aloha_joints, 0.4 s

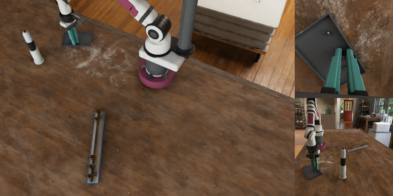R joints 89 53 85 -9 53 -8, 27 -451 778, 6 6 -100, 99 -14 5, 9. Camera 763 382 1848, -48 -27 -84, -49 87 -1
[1.546, 0.921, 1.486, -0.158, 0.929, -0.141, 0.11]

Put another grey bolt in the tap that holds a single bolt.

[1.547, 0.920, 1.489, -0.154, 0.925, -0.142, 0.08]
